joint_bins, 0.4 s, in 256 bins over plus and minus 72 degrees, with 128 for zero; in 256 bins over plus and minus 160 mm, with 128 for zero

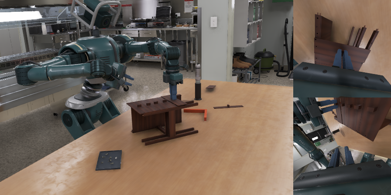R joints 95 85 -93 120 -35 53 32, 380 -195 262, 12 88 -46, -18 -44 -88, 17. L joints 97 -15 -98 35 -78 90 105, 552 -88 174, 0 0 -100, 82 -57 0, 7. Torso joints 331. Base. Camera 1176 -1301 595, -51 81 -29, 85 52 -5

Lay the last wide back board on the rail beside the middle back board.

128 128 128 128 128 128 128 40 128 128 128 129 128 127 128 0 128 128 128 128
